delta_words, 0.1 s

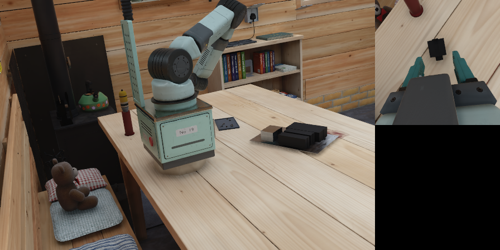R -144 547 1717, -62 73 29, 42 0 91, 61. Camera 622, -4 33 94, 99 11 0

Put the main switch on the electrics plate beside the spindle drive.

R left 10 down 14 away 6 tipaway 0
